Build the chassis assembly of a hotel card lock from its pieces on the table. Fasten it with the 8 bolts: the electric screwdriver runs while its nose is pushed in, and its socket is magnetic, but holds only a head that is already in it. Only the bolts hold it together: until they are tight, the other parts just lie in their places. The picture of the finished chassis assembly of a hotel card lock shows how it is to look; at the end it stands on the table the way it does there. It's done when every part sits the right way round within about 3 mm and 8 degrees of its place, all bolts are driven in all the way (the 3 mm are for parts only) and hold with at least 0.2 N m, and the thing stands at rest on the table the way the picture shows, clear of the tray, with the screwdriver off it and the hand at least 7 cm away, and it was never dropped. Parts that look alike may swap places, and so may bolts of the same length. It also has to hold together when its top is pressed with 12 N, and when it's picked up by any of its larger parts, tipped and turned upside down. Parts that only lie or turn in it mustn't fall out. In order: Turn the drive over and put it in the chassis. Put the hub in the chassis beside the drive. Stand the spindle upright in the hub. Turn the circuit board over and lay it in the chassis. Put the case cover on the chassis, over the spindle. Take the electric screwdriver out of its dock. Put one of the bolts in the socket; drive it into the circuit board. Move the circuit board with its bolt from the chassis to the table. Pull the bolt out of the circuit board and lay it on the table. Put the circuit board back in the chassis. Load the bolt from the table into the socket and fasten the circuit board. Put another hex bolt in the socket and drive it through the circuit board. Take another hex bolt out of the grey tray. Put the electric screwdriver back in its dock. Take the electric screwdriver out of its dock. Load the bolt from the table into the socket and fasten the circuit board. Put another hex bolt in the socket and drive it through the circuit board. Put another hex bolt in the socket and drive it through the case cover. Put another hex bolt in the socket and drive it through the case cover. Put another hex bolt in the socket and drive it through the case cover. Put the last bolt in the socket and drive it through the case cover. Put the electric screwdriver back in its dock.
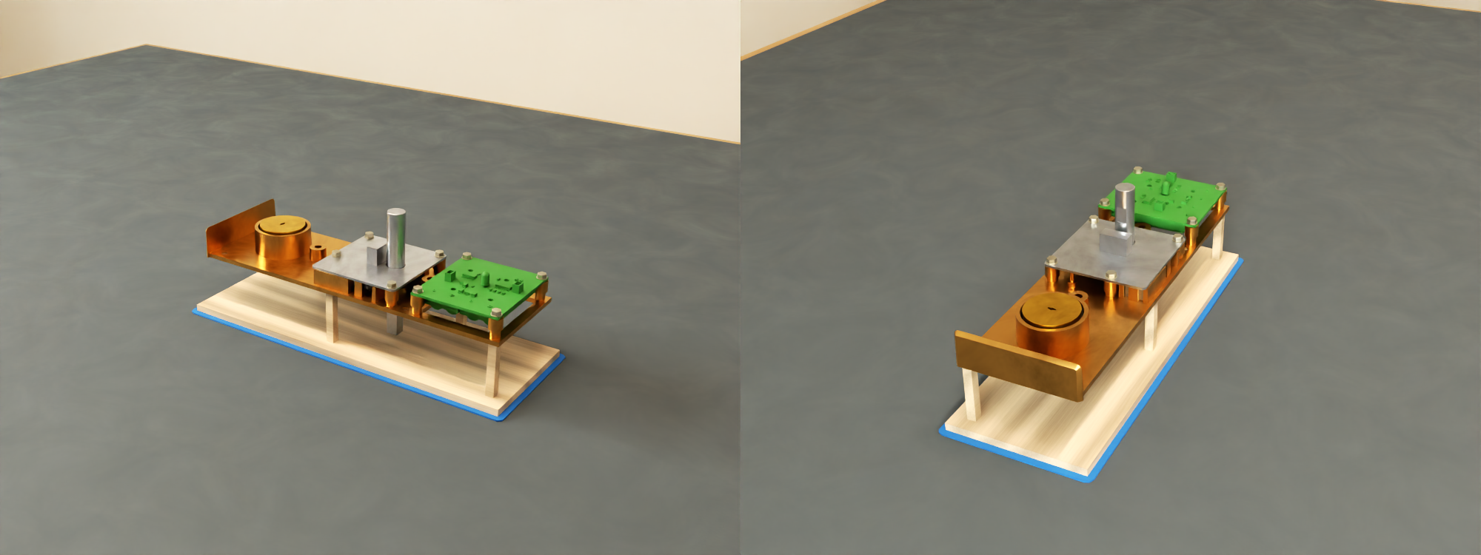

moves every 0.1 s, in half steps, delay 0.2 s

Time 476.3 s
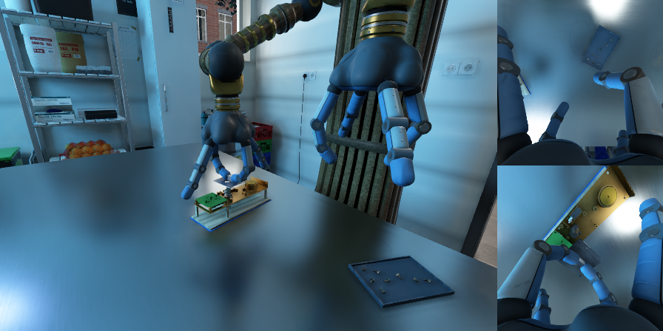C518 R489555390502600503572501431012t500484663i632500668m500515663r368500669e471469491 L549526347501600499599499485077t500548678i645500659m500451679r354500658e652446330

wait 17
R499498506498498498500
R501498514495498497500
R503498524490500492500
R503500536483500487500e489522567
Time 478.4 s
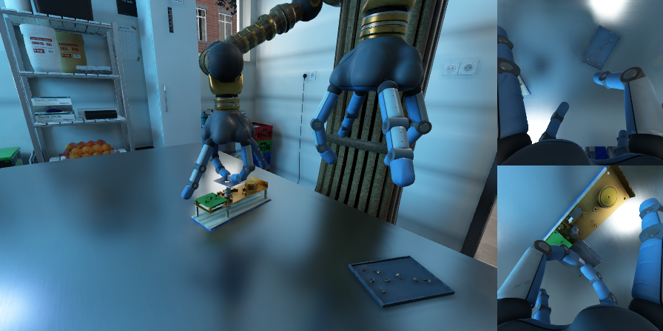C518 R489555391503600502573499432012t500484663i632500668m500516663r368500669e471470493 L549526347501600500599499485077t500548678i645500659m500451679r354500658e652446330

R504500544481500485500
R503500546480500483500
R500504541480500483500
R492506532483500485500
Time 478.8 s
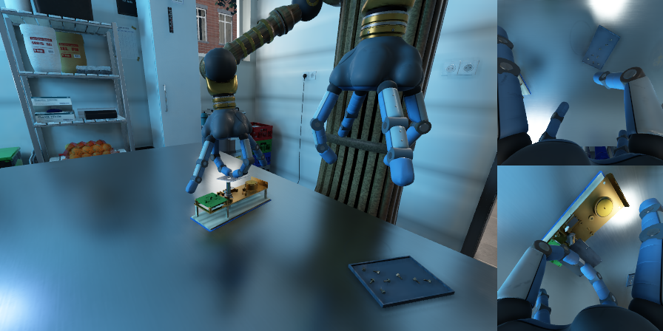C518 R490556399513598488572482433012t500484663i632500668m500516663r368500669e469476511 L549526347501600500599499485077t500548678i645500659m500451679r354500658e652446330

R490508524487500486500
R489508518492500489500
R490508512495500493500
R493506507
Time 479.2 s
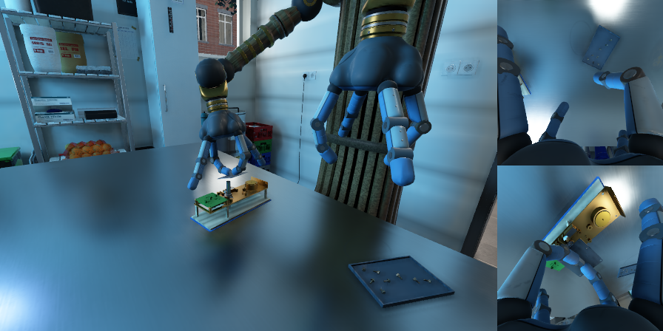C518 R488557404522595478570469435012t500484663i632500668m500516663r368500669e471482524 L549526347501600500599499485077t500548678i645500659m500451679r354500658e652446330

R499504504
hold
hold
hold
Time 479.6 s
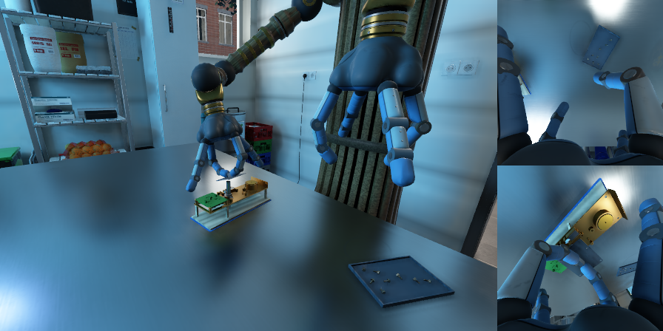C518 R487559405524594477569467436012t500484663i632500668m500516663r368500669e472483525 L549526347501600500599499485077t500548678i645500659m500451679r354500658e652446330

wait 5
R501500504
R501502504
R500504502
R500506502
R502504500
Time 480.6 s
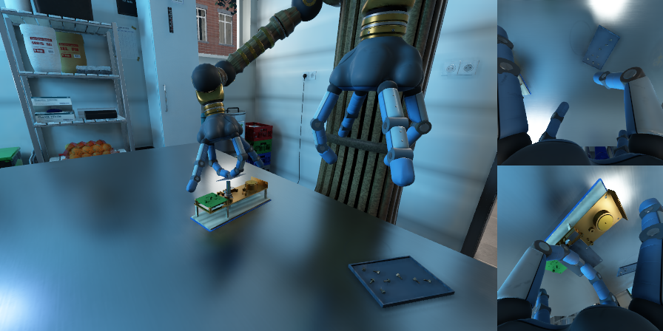C518 R487559405524594477569467436012t500484663i632500668m500516663r368500669e472483525 L549526347501600499599499485077t500548678i645500659m500451679r354500658e652446330

R504500499
R504498499503500504500
R504498499508500509500
R504498499511500514500
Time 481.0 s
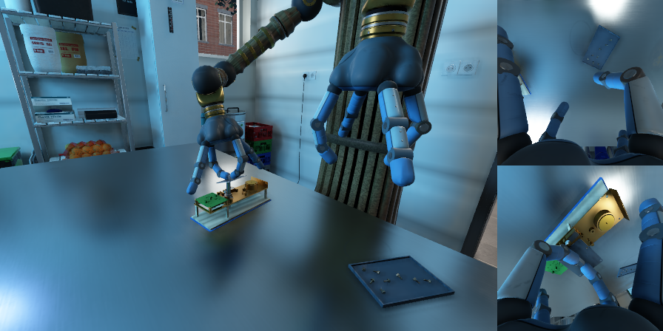C518 R488560404524595478569468436012t500484663i632500668m500516663r368500669e472483524 L549526347501600499599499485077t500548678i645500659m500451679r354500658e652446330

R504498501513500516500e486476462
R504498501513500514500
R502498502513500514500
R502500500513500514500
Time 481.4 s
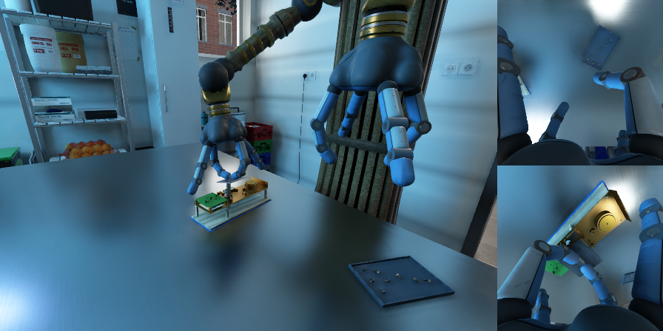C518 R488560404514598486572480433012t500484663i632500668m500516663r368500669e470479517 L549526347501600499599499485077t500548678i645500659m500451679r354500658e652446330

R502502500516500517500
R504506501516500517500
R502508502510500510500
R500510502505500505500
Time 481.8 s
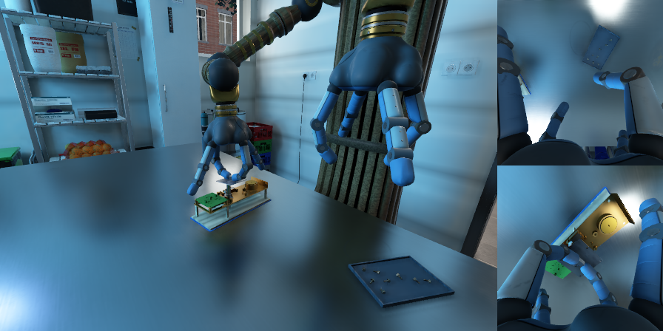C518 R488561404503600497573496432012t500484663i632500668m500516663r368500669e469475507 L549526347501600499599499485077t500548678i645500659m500451679r354500658e652446330

R501510504
R501508504
R501508504
R500508502
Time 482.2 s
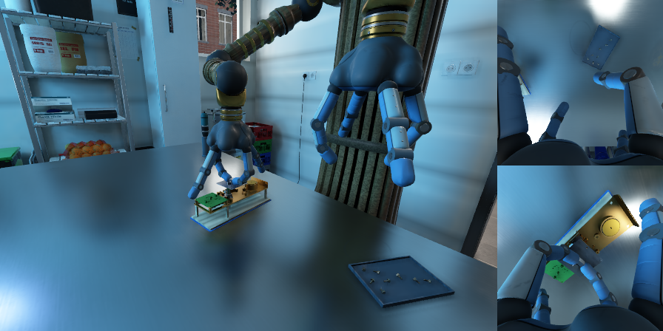C518 R488564404499600501573501432012t500484663i632500668m500516663r368500669e470476505 L549526347501600499599499485077t500548678i645500659m500451679r354500658e652446330

R500508502
R500508502
R501508504
R501508504m500498499
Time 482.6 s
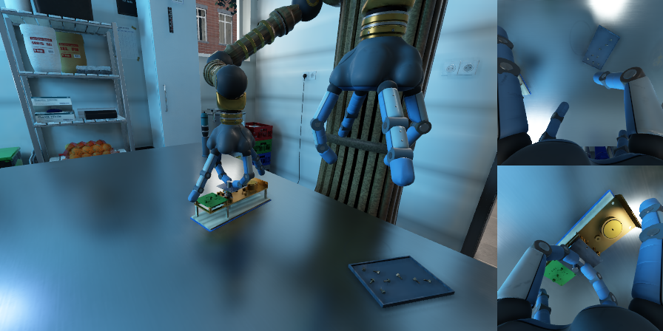C518 R488566404499600501573501432012t500484663i632500668m500516663r368500669e471477505 L549526347501600499599499485077t500548678i645500659m500451679r354500658e652446330

R501510504
R500510502
R500510502
R501508504m500497498
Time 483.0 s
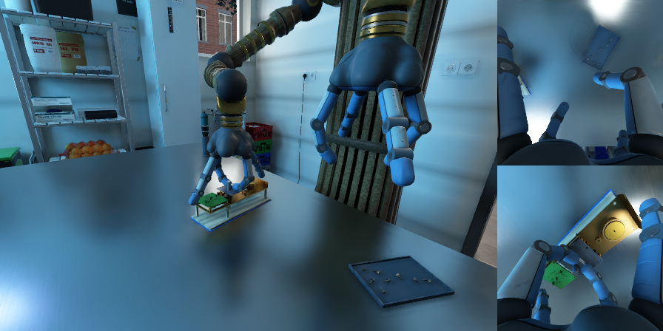C518 R488568404499600501573501432012t500484663i632500668m500516663r368500669e471478505 L549526347501600499599499485077t500548678i645500659m500451679r354500658e652446330

R501506504
R501506504
hold
R500500502m500497498
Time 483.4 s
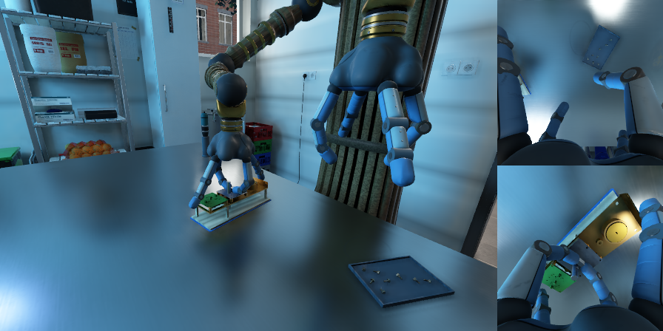C518 R488570404499600501573501432011t500485663i632500668m500516663r368500669e472478505 L549526347501600499599499485077t500548678i645500659m500451679r354500658e652446330

hold
hold
hold
hold
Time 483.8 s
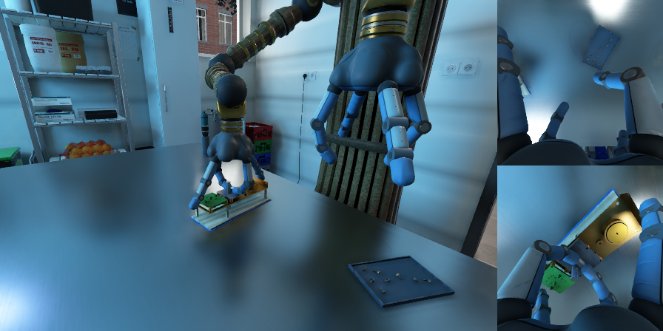C518 R488571404499600501573501432011t500485663i632500668m500515663r368500669e472478505 L549526347501600499599499485077t500548678i645500659m500451679r354500658e652446330

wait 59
Rm500498499r496500497
Rt500501500m500499500r499500499
Rt500499500m500501500r499500500
Rt500498500m500502500
Rt500497500m500503500
Rt500497500m500503500r500500501
Rt500494500i503500498m500506500r497500498
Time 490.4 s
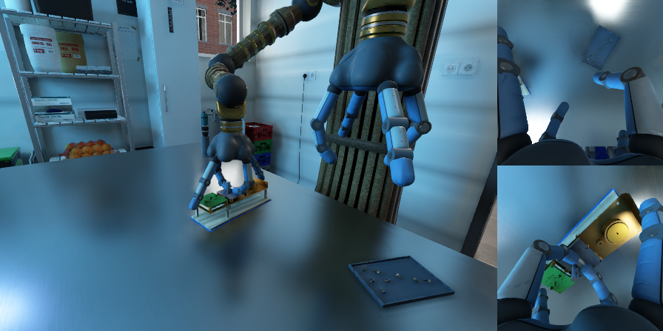C518 R488571404499600501573501432015t500483663i632500668m500517663r368500669e472479505 L549526347501600499599499485077t500548678i645500659m500451679r354500658e652446330

Ri508500494m500506500r491500494
Rt500496500i511500492r492500494
Ri510500493r490500492
Ri506500495r493500494
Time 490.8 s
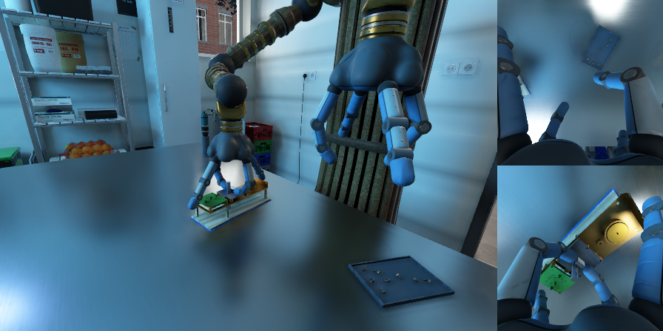C518 R488571404499600501573501432027t500477663i639500663m500523663r362500665e472479505 L549526347501600499599499485077t500548678i645500659m500451679r354500658e652446330

Rr495500496
Ri503500497r497500497
R501496504
R501492504e495492495
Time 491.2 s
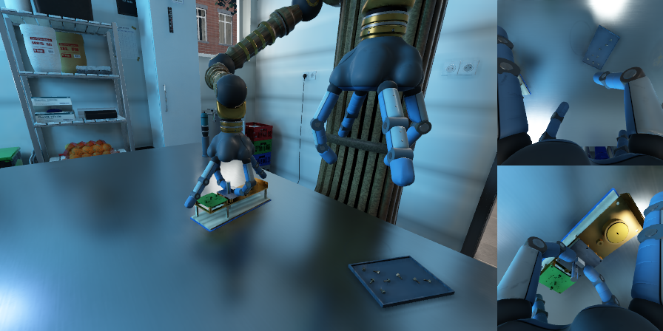C518 R488571404499600501573501432028t500476663i642500661m500524663r356500659e472479505 L549526347501600499599499485077t500548678i645500659m500451679r354500658e652446330

R500486502
R500480502
R500468502
R500458502
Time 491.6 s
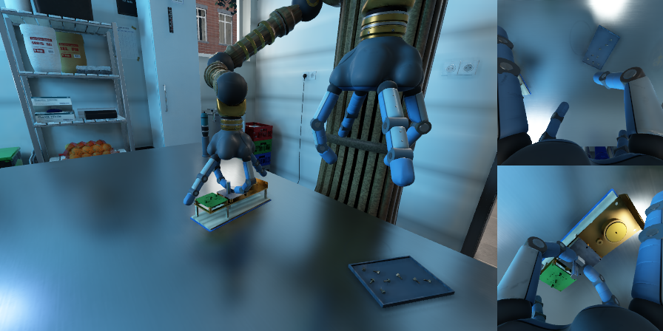C518 R488568404499600500573501432028t500476663i644500660m500524663r354500658e471477505 L549526347501600500599499485077t500548678i645500659m500451679r354500658e652446330

R500454502
R500456502
R500464502
R500476502
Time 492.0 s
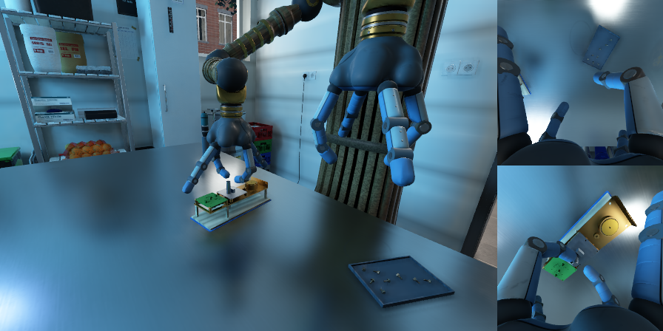C518 R488559404499600500573501432028t500476663i644500660m500524663r354500658e469474506 L549526347501600499599499485077t500548678i645500659m500451679r354500658e652446330

R501488504
hold
hold
hold
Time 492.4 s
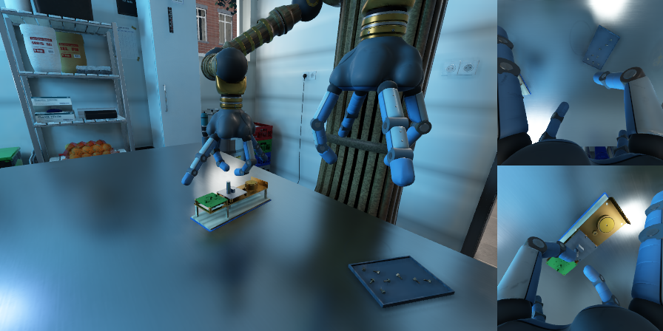C518 R488556404499600501573501432028t500476663i644500660m500524663r354500658e468473506 L549526347501600499599499485077t500548678i645500659m500451679r354500658e652446330

hold
hold
hold
R500498502
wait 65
Rt500495504i501500499m500504504r502500502
Rt500475515i492500506m500524515r511500509
Rt500451519i479500514m500556520r524500516
Rt500435512i476500514m500574512r531500518
Rt500442501i484500508m500556501r525500513
Rt500463496i487500504m500534495r514500506
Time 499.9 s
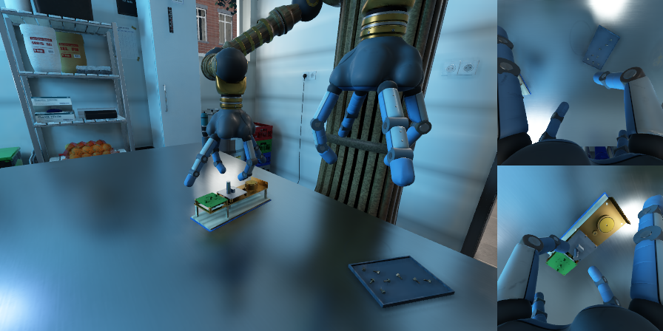C518 R488556404499600501573501432104t500439681i626500673m500562683r371500670e468473506 L549526347501600499599499485077t500548678i645500659m500451679r354500658e652446330

Rm500514496
hold
hold
hold
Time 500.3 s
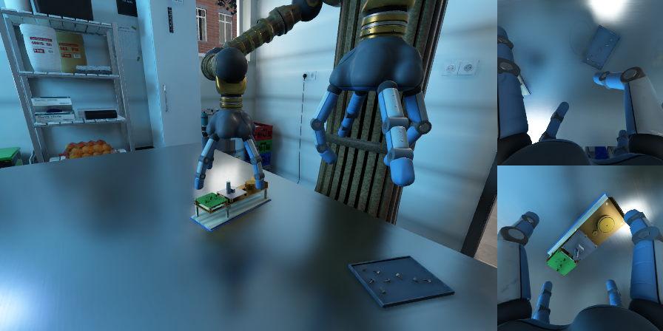C518 R488556404499600501573501432196t500390679i610500679m500608679r390500679e468473506 L549526347501600499599499485077t500548678i645500659m500451679r354500658e652446330

hold
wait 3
Lt500505502m500496501
Lt500520505m500480504
Lt500539505m500459504
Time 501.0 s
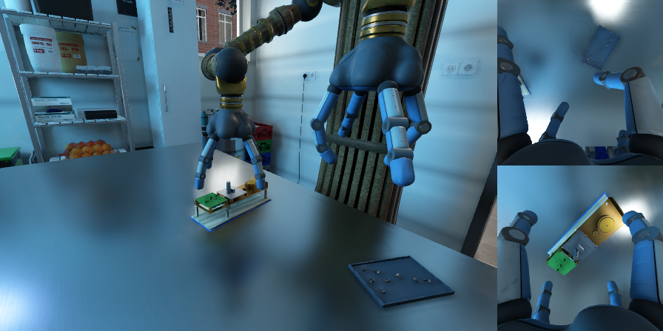C518 R488556404499600501573501432196t500390679i610500679m500609679r390500679e468473506 L549526347501600499599499485079t500549679i645500659m500451679r354500658e652446330

Lt500550499m500449499
Lt500539495m500459495
Lt500522495m500477495
hold
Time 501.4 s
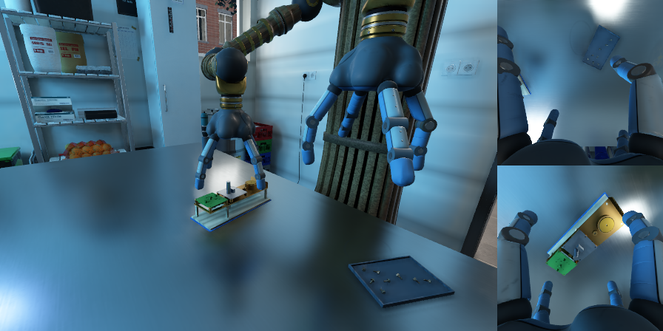C518 R488556404499600501573501432196t500390679i610500679m500609679r390500679e468473506 L549526347501600499599499485183t500602681i645500659m500399681r354500658e652446330

Lt500503499
hold
hold
hold
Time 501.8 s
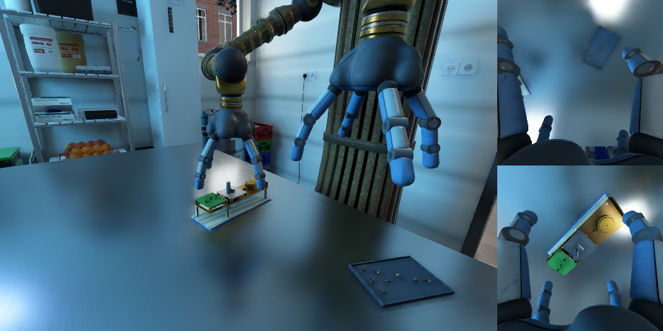C518 R488556404499600501573501432196t500390679i610500679m500609679r390500679e468473506 L549526347501600499599499485195t500610679i645500659m500391679r354500658e652446330

Lt500499500
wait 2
R501496506 L502502502500502500500t500495500m500505500
R496488513 L508510498500504500500t500489500m500510500
R492478524e487488517 L518522497500508500500t500488500m500512500
R487468539 L527536493500516500500t500490500m500511500
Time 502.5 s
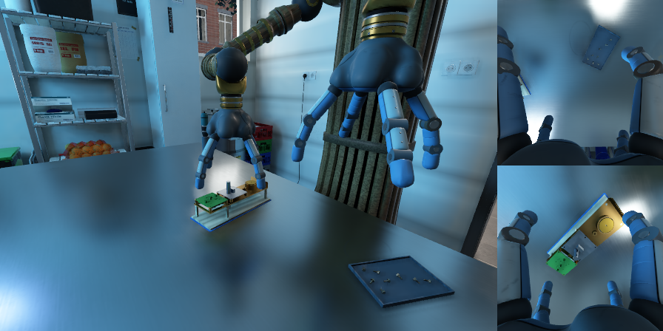C518 R488555405499600501573501432196t500390679i610500679m500609679r390500679e467473507 L549527346501600500599499483188t500604679i645500659m500396679r354500658e652447330

R486456552 L536550487500522500500t500494500m500511500
R484446562 L546564485500524500500t500495500m500511500e535510514
R480440567 L550570482498526502500t500495500m500505500
R479436571 L549572480498528500500t500493500m500504500
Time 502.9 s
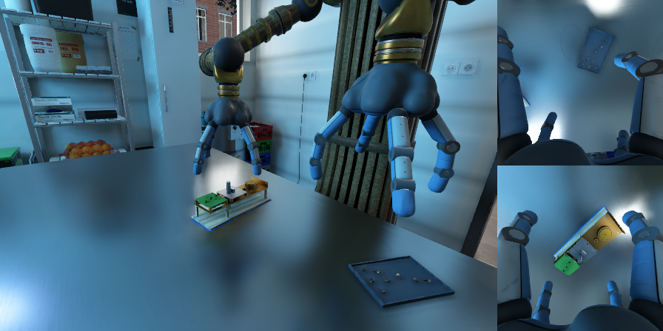C518 R485546415499600500573501432196t500390679i610500679m500609679r390500679e463469518 L557538343501600500595499468162t500592679i645500659m500411679r354500658e659449333

R479436571 L547576481500528500500t500502500i501500499m500504500
R477436570e479468561 L540578484500522500500t500492501i499500501m500520500r504500504
R477436570 L531576490498516500500t500478501i496500504m500538497r507500506
R477438572 L519568494498510500500t500468498i492500506m500542494r508500506e498522509
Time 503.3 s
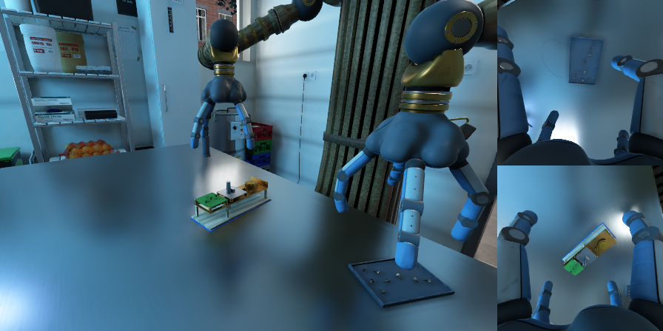C518 R480532430498600499573501432196t500390679i610500679m500609679r390500679e459463533 L567556339501600500587500450150t500588679i644500660m500419679r355500658e666453336

R477442572502504498500t500505500i495500500m500496500r505500500 L512556498500506500500t500505499i503500497m500483500r497500497
R476448574502510498500t500511500i490500500m500490500r510500500 L506540501
R476460578502518500500t500511500i489500500m500489500r512500500 L501522504498500500500i507500494
R476474584502528500500t500509500i489500500m500489500r511500500 L501508504
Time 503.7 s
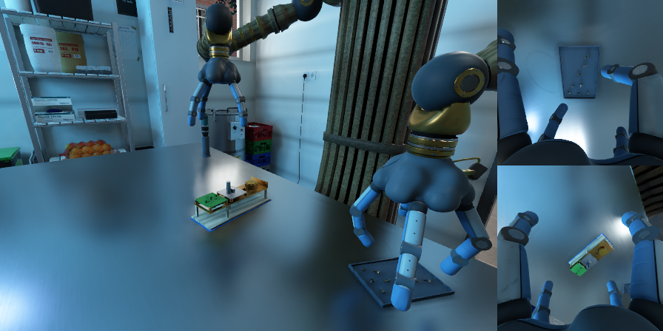C518 R475519445499600499571500429189t500396679i604500679m500604679r396500679e458458549 L570569338501600500583500445132t500579679i643500660m500427680r357500660e666457338

R472486587502536500500t500506500i489500500m500489500r511500500e520498582
R471492589502540500500t500505500i489500500m500489500r511500500e513468585 Lt500501500
R471496589502544500500t500506500i489500500m500489500r511500500e515462587
R471496591500546498500t500507500i489500500m500489500r511500500
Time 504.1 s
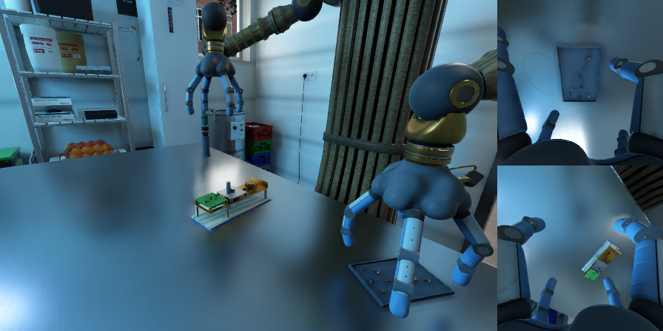C518 R469515464499600500550501414164t500406679i590500679m500590679r410500679e462455568 L570570338500600500584499445149t500584679i646500658m500416679r355500658e666458339

R471496591500546498500t500508500i489500500m500489500r512500500
R473496593502546500500t500508500i489500500m500489500r512500500
R473498591502546500500t500509500i489500500m500489500r512500500e547500574
R473498591502544500500t500509500i489500500m500489500r512500500
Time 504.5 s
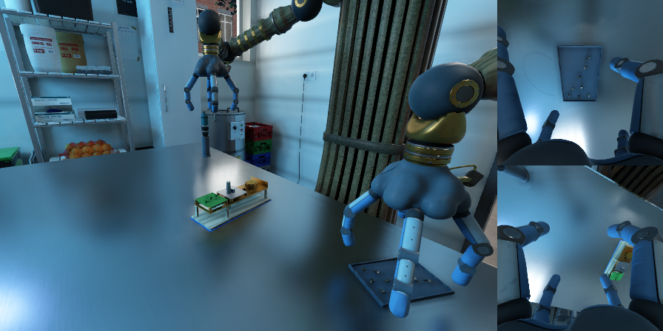C518 R463515484499600500517500401141t500416679i576500679m500576679r425500679e472455588 L570570338500600499584499445149t500585679i646500658m500416679r355500658e666458339

R473496591502544500500t500509500i488500500m500488500r512500500
R473496591500546500500t500509500i488500500m500488500r512500500
R473496591500546500500t500509500i489500500m500488500r505500500e553486563
R473498591502544502500t500511500i494500500m500494500r505500500e541456563
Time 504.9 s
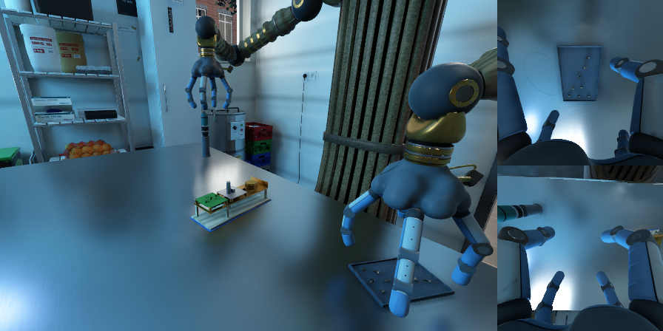C518 R456514504500600500482500402116t500427679i562500679m500563679r439500679e485455605 L570570338500600499584499445149t500585679i646500658m500416679r355500658e666458339

R473498591502544502500t500512500i496500500m500496500r504500500 L502498500
R475498590500546500500t500508500r501500500e554490549
R473498589500546500500t500506498i489500497m500489497r512500497
R473496589500544500500t500514496i477500493m500477493r524500493
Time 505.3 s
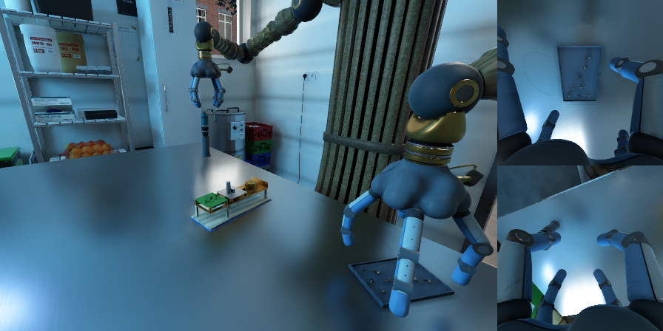C518 R450514524500600500449500414095t500441679i556500679m500556679r444500679e497450618 L570570338501600499584499445149t500585679i646500658m500416679r355500658e666458338

R474496585500542500500t500517495i473500491m500473491r528500491
R476496576502540500500t500499501i509500502m500509502r491500502
R482496563502532500500t500492503
R488498543500520502500e518494511
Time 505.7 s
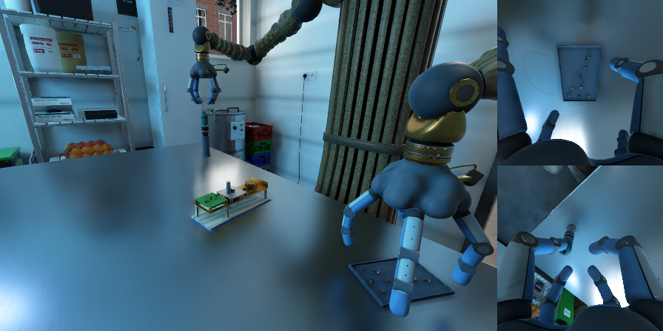C518 R444513543500600500424500435061t500454676i535500673m500535673r465500673e508451625 L570570338501600499584499445149t500585679i646500658m500416679r355500658e666458338

R495498525500512502500m500508502r492500502
R500498510
hold
R502498500502500500500
